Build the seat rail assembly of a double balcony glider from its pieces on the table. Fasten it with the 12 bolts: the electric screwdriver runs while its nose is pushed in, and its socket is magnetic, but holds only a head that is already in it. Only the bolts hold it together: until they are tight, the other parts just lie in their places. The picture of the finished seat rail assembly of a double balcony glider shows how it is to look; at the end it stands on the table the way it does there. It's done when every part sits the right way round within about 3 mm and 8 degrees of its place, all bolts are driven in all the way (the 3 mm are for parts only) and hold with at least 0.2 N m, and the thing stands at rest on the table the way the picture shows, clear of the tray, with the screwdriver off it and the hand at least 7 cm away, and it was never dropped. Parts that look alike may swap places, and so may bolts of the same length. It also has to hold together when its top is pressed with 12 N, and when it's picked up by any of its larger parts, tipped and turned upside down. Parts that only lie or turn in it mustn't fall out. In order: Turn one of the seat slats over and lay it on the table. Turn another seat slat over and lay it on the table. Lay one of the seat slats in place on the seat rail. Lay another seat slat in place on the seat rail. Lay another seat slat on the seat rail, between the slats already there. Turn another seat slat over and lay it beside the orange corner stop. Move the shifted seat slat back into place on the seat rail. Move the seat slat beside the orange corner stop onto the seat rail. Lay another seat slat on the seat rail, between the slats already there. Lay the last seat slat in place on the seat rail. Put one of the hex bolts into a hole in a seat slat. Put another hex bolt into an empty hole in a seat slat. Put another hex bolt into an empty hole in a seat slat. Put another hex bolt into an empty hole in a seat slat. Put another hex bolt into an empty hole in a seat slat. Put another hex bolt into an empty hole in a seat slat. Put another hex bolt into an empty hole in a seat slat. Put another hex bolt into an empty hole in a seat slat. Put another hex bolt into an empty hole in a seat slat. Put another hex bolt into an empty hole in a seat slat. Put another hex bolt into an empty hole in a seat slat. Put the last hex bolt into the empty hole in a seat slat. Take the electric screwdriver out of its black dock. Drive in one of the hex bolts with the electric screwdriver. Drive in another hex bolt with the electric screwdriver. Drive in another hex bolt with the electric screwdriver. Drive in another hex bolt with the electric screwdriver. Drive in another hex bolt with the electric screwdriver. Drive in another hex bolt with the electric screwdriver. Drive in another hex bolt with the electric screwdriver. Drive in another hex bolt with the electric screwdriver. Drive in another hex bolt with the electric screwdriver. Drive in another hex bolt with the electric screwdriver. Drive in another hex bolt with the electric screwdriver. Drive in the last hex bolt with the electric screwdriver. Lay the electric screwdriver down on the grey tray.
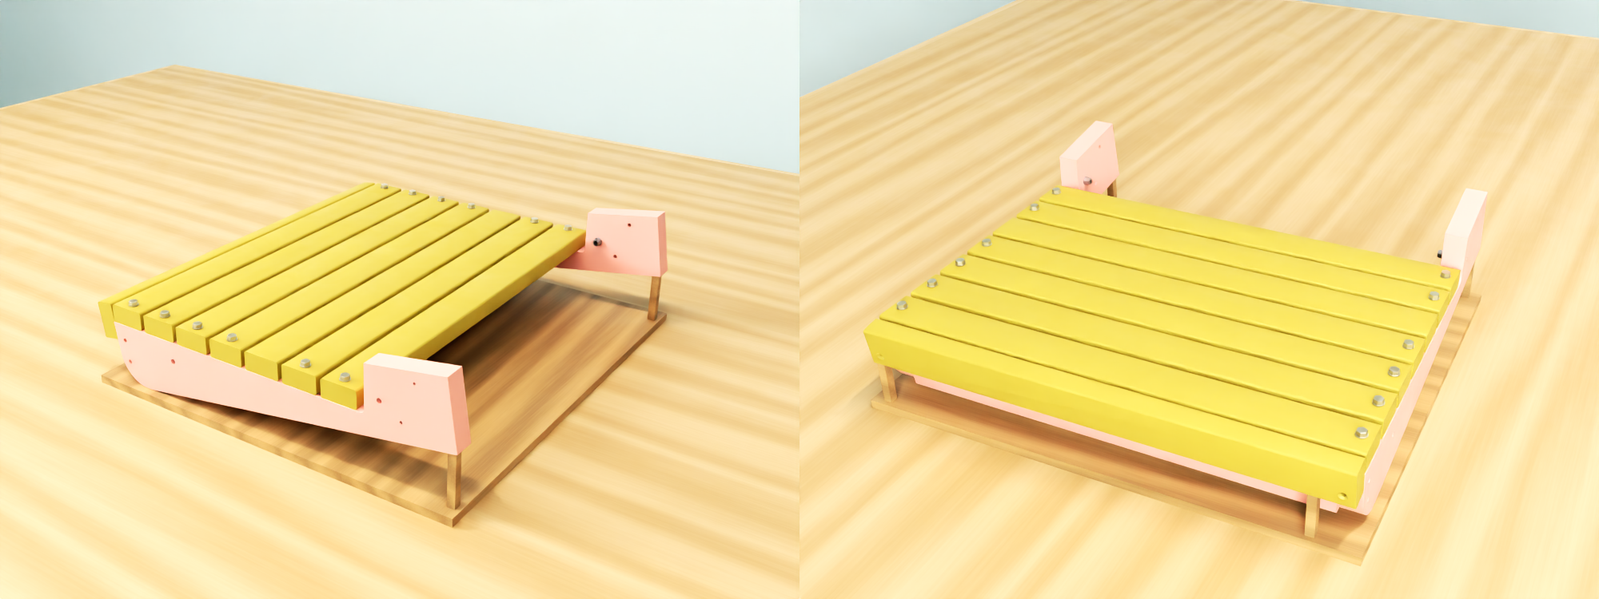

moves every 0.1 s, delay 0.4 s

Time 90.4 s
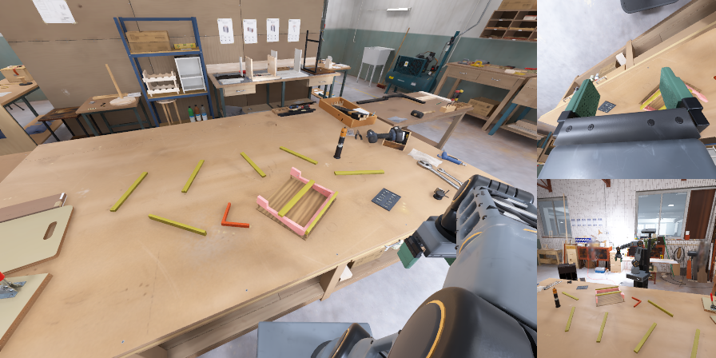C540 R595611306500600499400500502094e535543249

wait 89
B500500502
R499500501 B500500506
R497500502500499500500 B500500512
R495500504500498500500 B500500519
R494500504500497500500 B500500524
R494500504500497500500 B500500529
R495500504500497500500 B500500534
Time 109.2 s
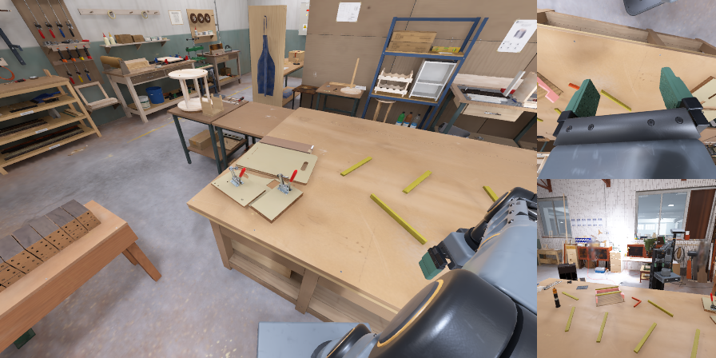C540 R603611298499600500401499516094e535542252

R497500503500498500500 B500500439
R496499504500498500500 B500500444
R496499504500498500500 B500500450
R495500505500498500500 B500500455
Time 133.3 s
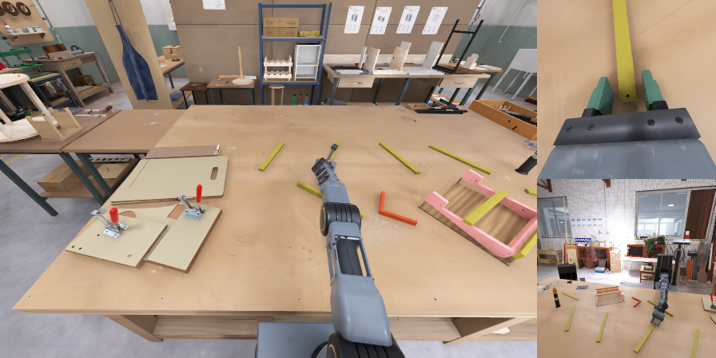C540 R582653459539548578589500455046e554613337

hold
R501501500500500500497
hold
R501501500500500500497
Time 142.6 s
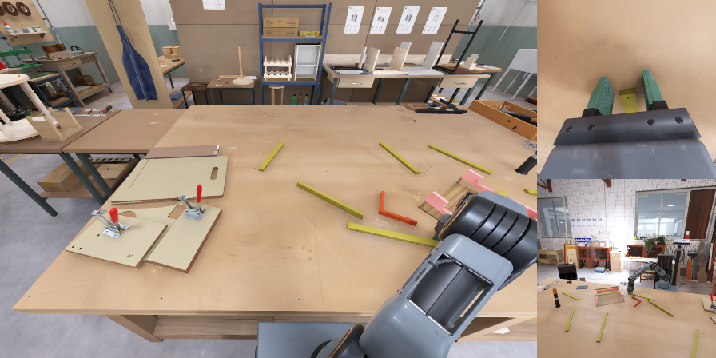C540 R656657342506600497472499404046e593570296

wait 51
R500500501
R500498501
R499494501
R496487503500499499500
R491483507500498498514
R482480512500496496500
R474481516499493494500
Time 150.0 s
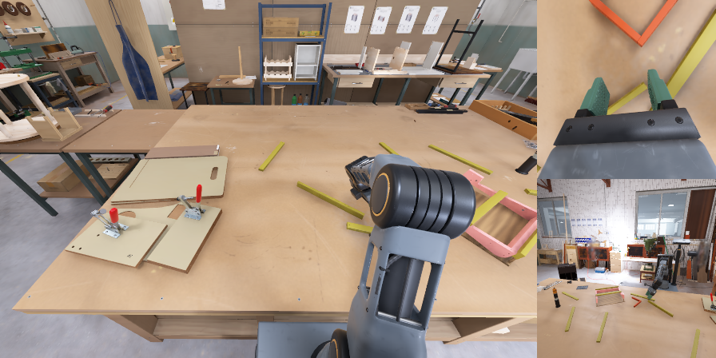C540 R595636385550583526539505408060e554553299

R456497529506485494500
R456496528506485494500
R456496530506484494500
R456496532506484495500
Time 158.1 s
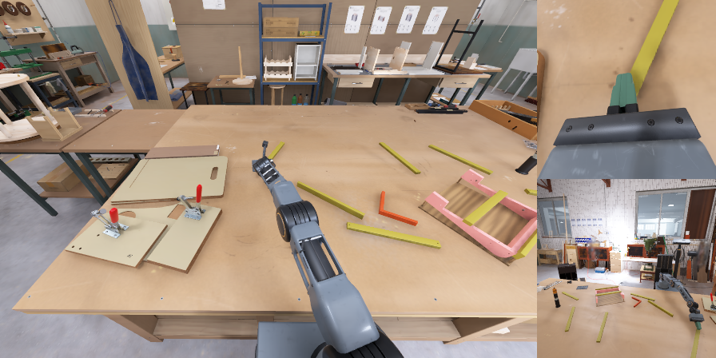C540 R495650456492553584600500509000e523610334

R500503500
R500504500
R500500500
hold
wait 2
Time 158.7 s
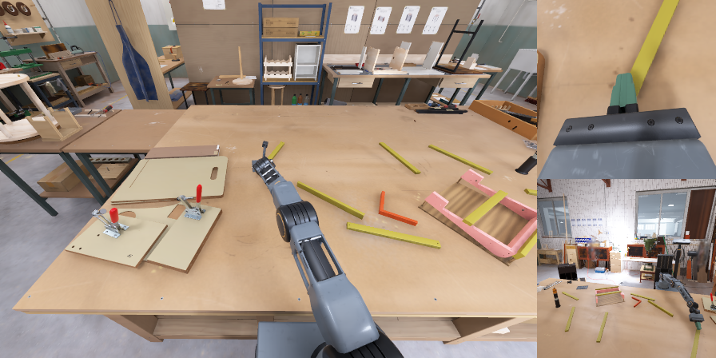C540 R495650456492553585600500509000e523610334

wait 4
R501501499
R501502496499501500500
R500502493498502499500
R499502491497502499500
R499503489497501499500
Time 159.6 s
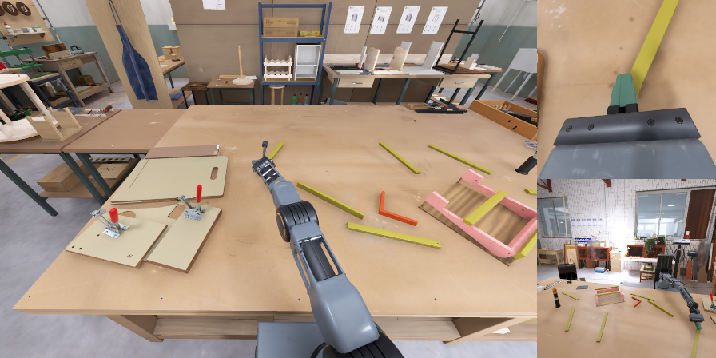C540 R495650456492553584600500509000e523610334

R500503488496501500500
R500503488496502500500
R499501488496502500500
R500499489497502500500
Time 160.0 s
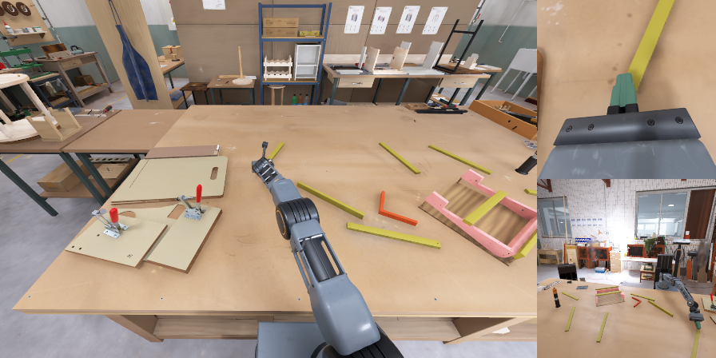C540 R495650453495555583600500506000e522603332

R501501489497502500500
R500502489497502500500
R500501489497502500500
R500501489497502499500
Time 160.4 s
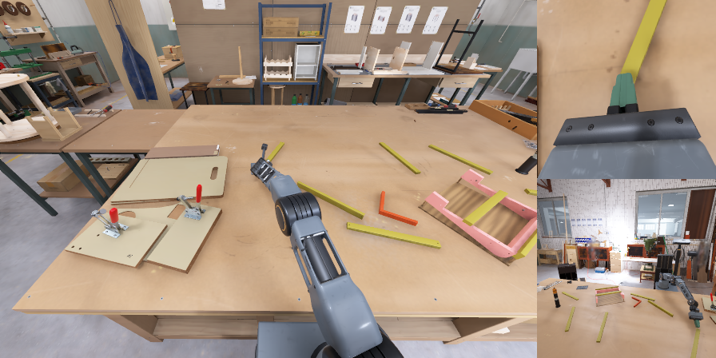C540 R495651448497559580600500504000e522596330

R500502489497502499500
R499502490497502500500
R500502491497501500500
R500502493498501500500
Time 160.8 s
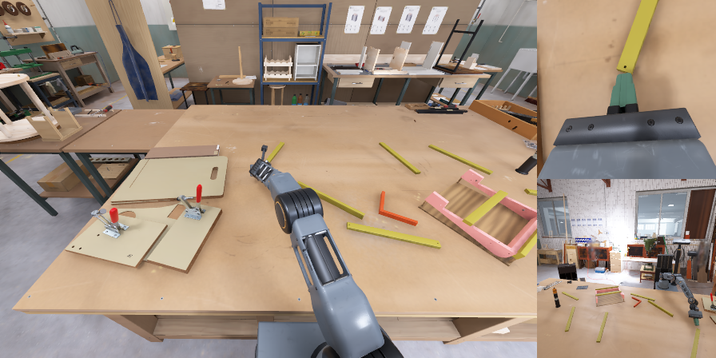C540 R495652444499562578600500501000e522593329

R500502495498501500500
hold
hold
R501500500
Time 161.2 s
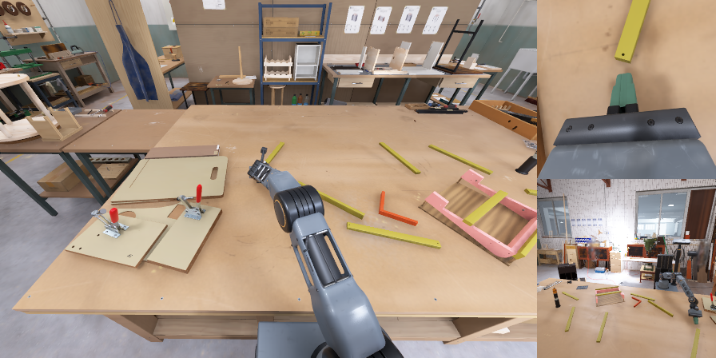C540 R495652439501566575600499499000e521588327

hold
hold
R500499500
R500498500
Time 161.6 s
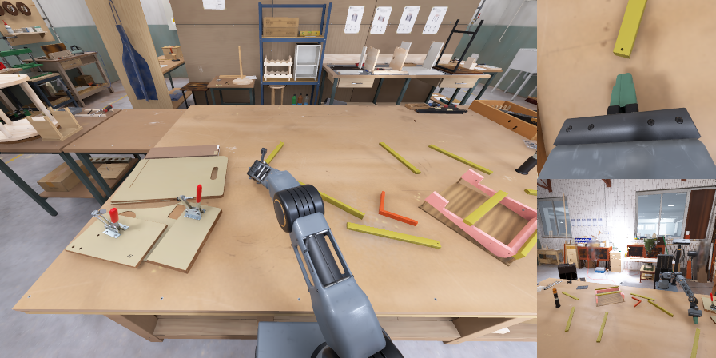C540 R495653438502567574600499498000e521588327

R500495500500501500540
R500492499500502500540
R500490498500505500540
R500491496499508501540
R500491496498510501536
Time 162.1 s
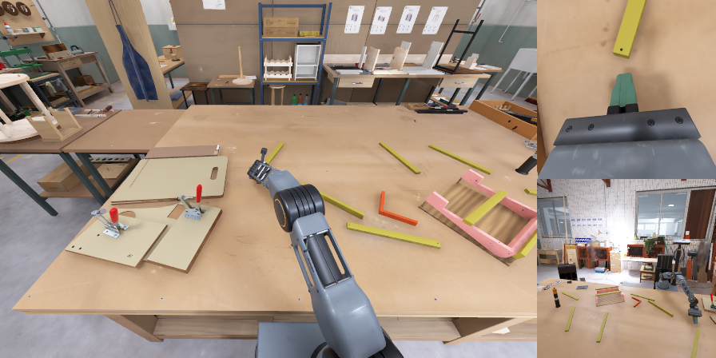C540 R495653438502567574600499498000e521588327

R500491496498512500500
R500491496498512500500
R499492496498512500500
R499492496498510500500
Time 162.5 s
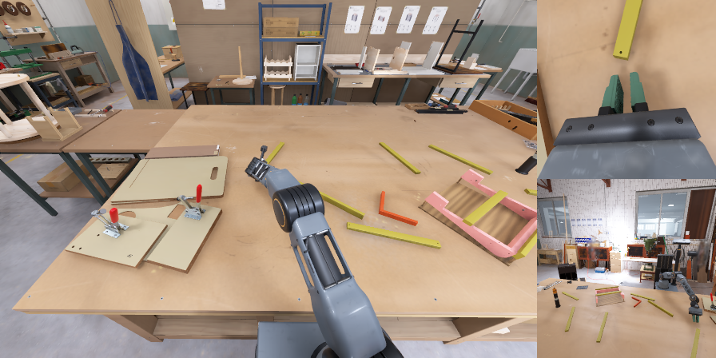C540 R495648437508568573599500489023e520587325

R499494497499507500500
R500496499500505500500
hold
R500500500
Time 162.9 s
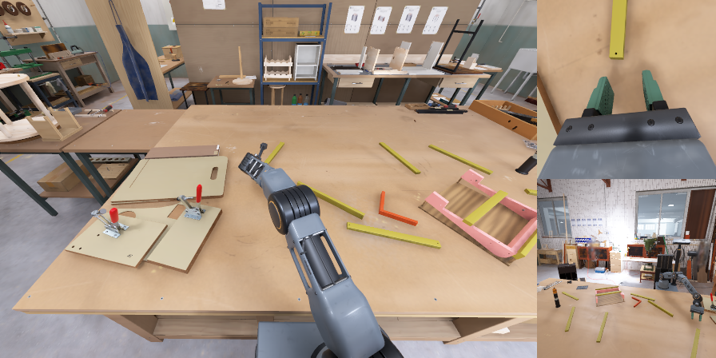C540 R495645436519570569596500473046e517588325

hold
hold
hold
hold
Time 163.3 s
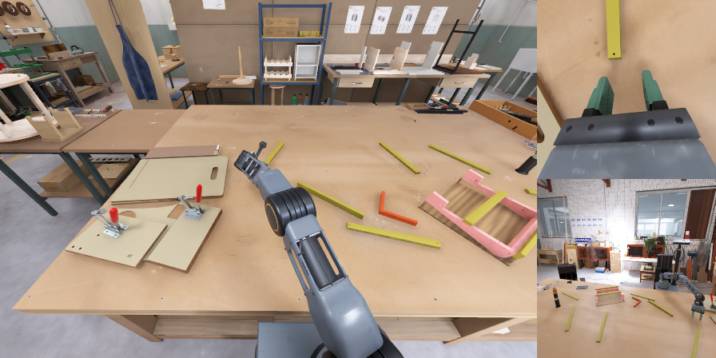C540 R495643435525570567594499466046e516590325

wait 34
R500500500500500500460
R500501505500497501460
R501502510501494501460
R502504517502490501500
R501504521504487501500
R501504524505486501460
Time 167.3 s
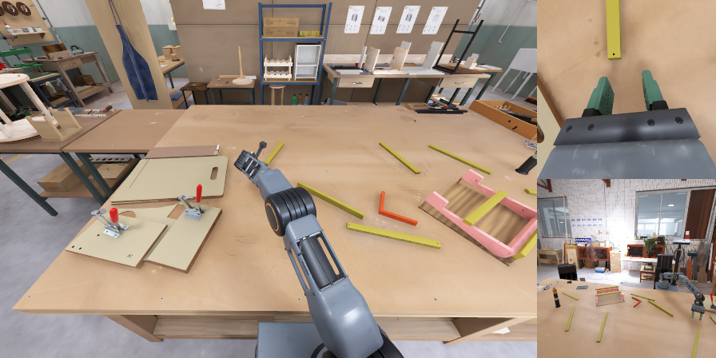C540 R495643436523570567595500468046e516590326

R501503524507486500500
R501503524508486499500
R501503523509487499500
R500504521509489499500
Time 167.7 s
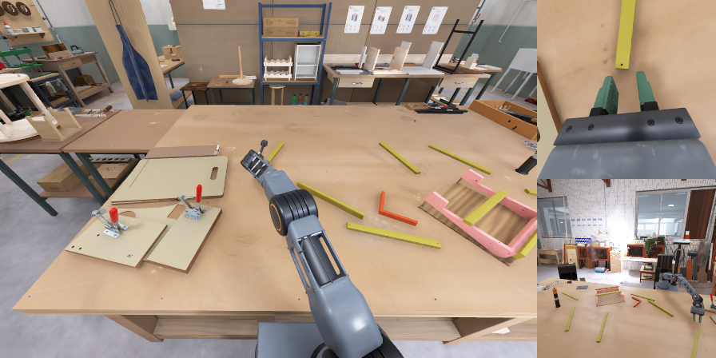C540 R495645444510567573599502485022e520595329

R501505518509491499500
R501506511506495499500
R500506504
R499506501
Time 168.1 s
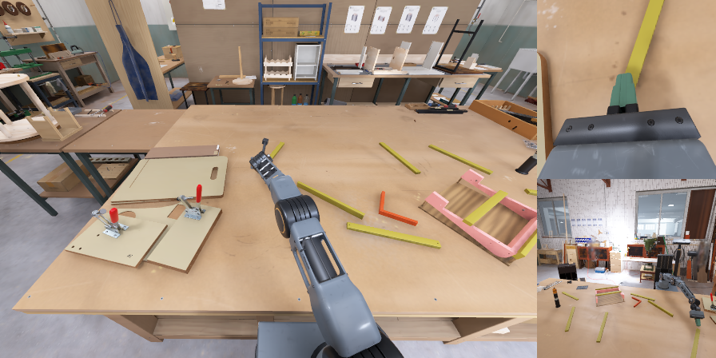C540 R495646453498559581600501502000e522602332

R500505500
R500503500
hold
hold
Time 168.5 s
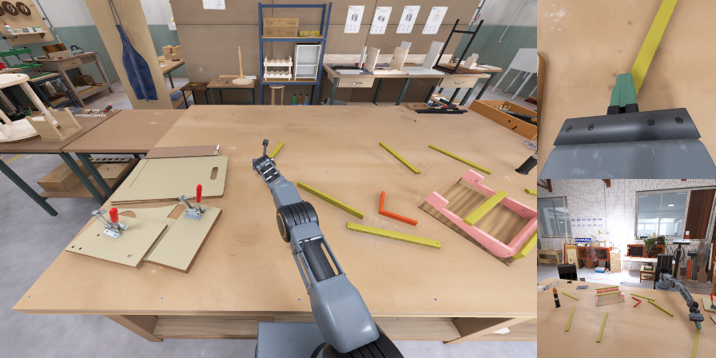C540 R496649457493553584600500508000e523611334

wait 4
R500501500
R500502500
R500503500
R501504500
hold
hold
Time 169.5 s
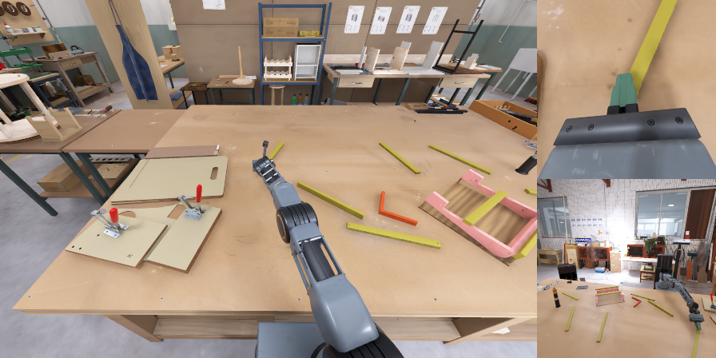C540 R495650457493553585600500508000e523612334

R500503500
hold
hold
hold
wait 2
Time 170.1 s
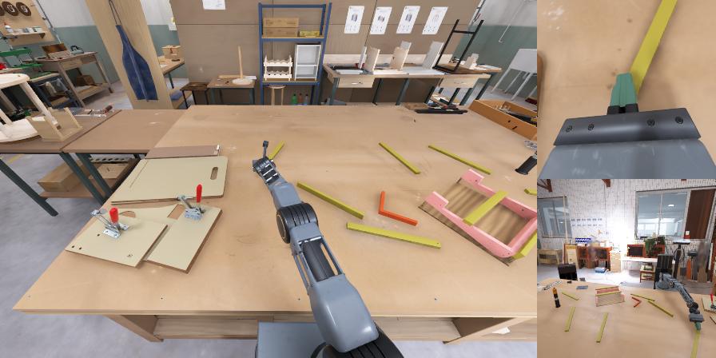C540 R496650457493553585600500508000e523612334

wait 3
R500503499
R500504498499500500500
R500503496498500500500
R500504493
R500504491497501500500
R500504489496502499500
R500504488496502499500
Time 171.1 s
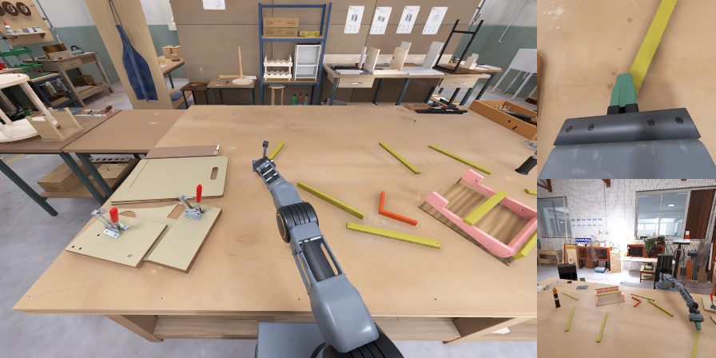C540 R496650456493553584600500508000e523611334

R500504487496502500500
R499504488495502500500
R499502488496502500500
R500500488497502500500
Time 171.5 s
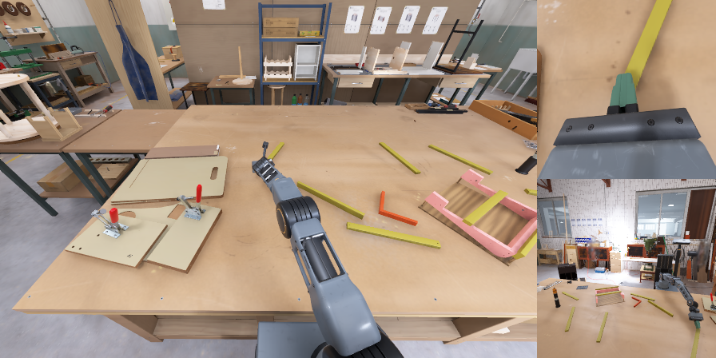C540 R496650452495557582600500506000e523602332

R500501488496502500500
R500502488496502500500
R500502488497502500500
R500503488497502500500
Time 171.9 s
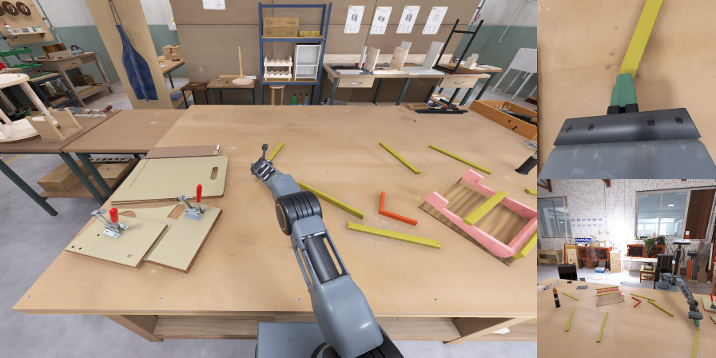C540 R495651447497561579600500503000e522597331

R500502490497501500500
R500503491497501500500
R500502494498501500500
R500502496
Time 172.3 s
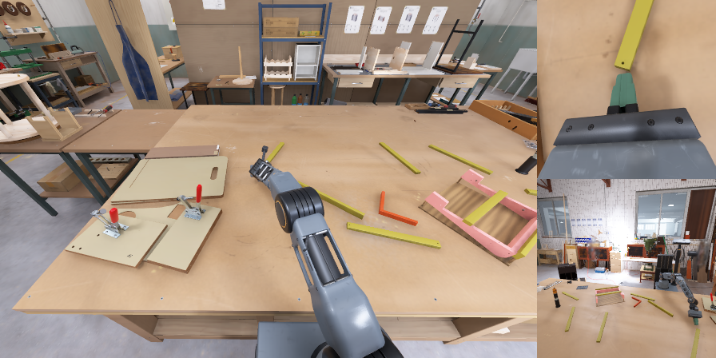C540 R495652442500565576600500500000e522591328

hold
hold
hold
hold
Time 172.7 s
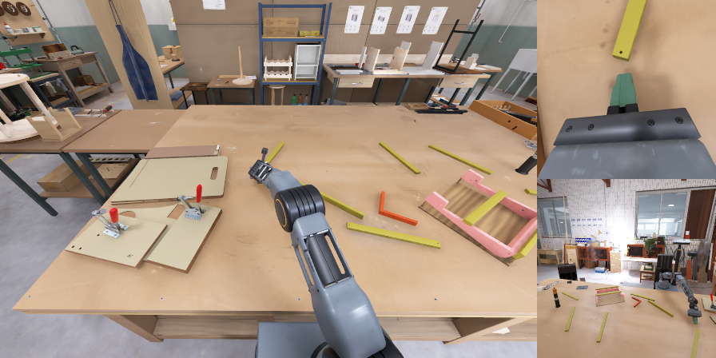C540 R495653439501567574600500499000e522589327

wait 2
R500498500
R500495500499501500540
R500492499499503500540
R500491498500505500540
R499490497499508500540
R499490496498511500540
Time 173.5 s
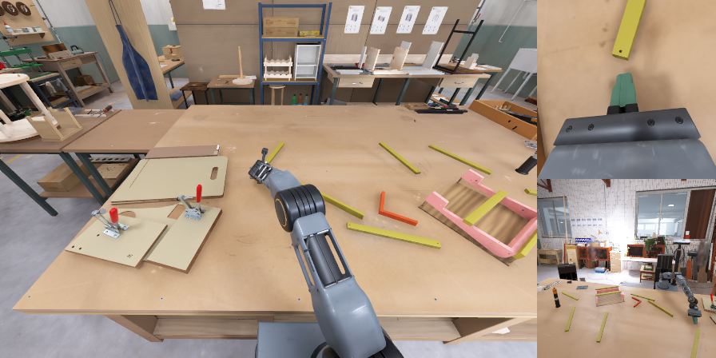C540 R495652439501568574600500498000e522588327

R499490496498512500540
R500490496498512500532
R500491496498512500500
R500492496499510499500
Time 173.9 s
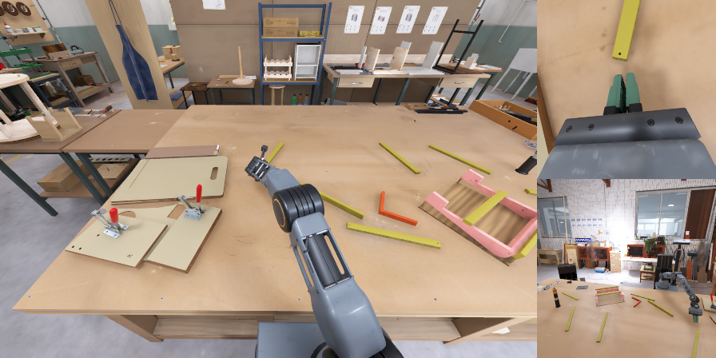C540 R495648437510569572599500487013e520588326

R500494497499508499500
R501496498499505500500
R500498499
hold
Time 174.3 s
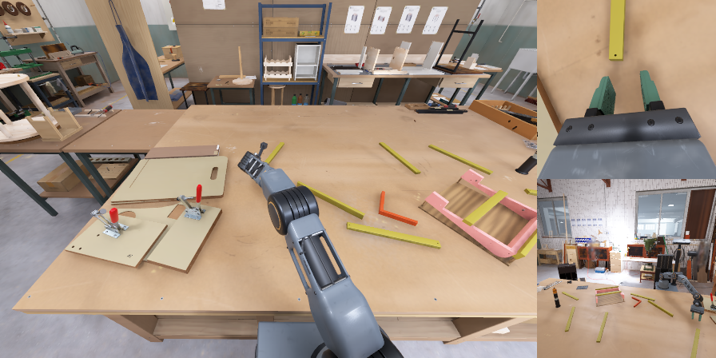C540 R495645436520570568596500472045e518589326

hold
hold
hold
hold
